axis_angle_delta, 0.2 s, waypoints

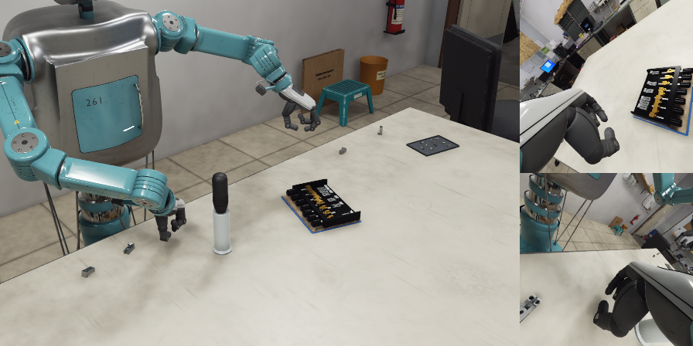R 514 -56 21, -1 -1 -100, -46 89 0, 6, tips 18 32 106, 18 63 108, 6 43 74. L 501 401 161, 0 0 -100, -77 -64 0, 7, tips 18 -32 106, 18 -63 108, 6 -44 75. Base. Camera 1511 -653 823, -66 58 -48, 66 75 0

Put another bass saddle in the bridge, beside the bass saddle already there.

right position: 0.1 -0.3 -0.4; rotation: 0.33 -0.21 0.92 1.7; gripper: 0.6; thumb: 0.0 0.0 0.0; index: 0.0 0.0 0.0; middle: 0.0 0.0 0.0
left position: 0.0 0.0 0.0; gripper: 0.7; thumb: 0.0 0.0 0.0; index: 0.0 0.0 0.0; middle: 0.0 0.0 0.0
